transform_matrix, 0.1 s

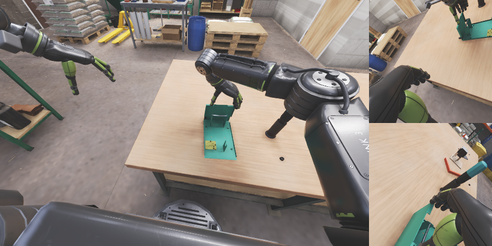R 564 -97 888, 0 0 -100, 16 -99 0, 90, tips 15 -6 125, 21 100 125, 4 99 125, -12 100 122, -27 99 105. L 425 371 1033, 0 0 -100, -77 64 -1, 96, tips 15 12 123, 21 -106 124, 4 -106 125, -13 -107 122, -28 -101 104. Base. Head 9 50. Camera 98 14 1287, 63 9 -77, 15 -99 0
right matrix: 0.986 0.165 0.000 0.564 0.165 -0.986 0.000 -0.097 0.000 0.000 -1.000 0.888; gripper: 0.090; thumb: 0.015 -0.006 0.125; index: 0.021 0.100 0.125; middle: 0.004 0.099 0.125; ring: -0.012 0.100 0.122; little: -0.027 0.099 0.105
left matrix: -0.643 -0.766 0.003 0.425 -0.766 0.643 -0.005 0.371 0.001 -0.006 -1.000 1.033; gripper: 0.096; thumb: 0.015 0.012 0.123; index: 0.021 -0.106 0.124; middle: 0.004 -0.106 0.125; ring: -0.013 -0.107 0.122; little: -0.028 -0.101 0.104
base: 0.000 0.000 0.000
head: 0.152 0.881

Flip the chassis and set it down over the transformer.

right matrix: 0.991 0.133 0.004 0.554 0.133 -0.991 0.000 -0.095 0.004 0.000 -1.000 0.890; thumb: 0.015 -0.005 0.125; middle: 0.004 0.098 0.124; ring: -0.012 0.099 0.122; little: -0.028 0.100 0.105
left matrix: -0.643 -0.766 0.004 0.425 -0.766 0.643 -0.005 0.371 0.002 -0.006 -1.000 1.033; little: -0.028 -0.104 0.103
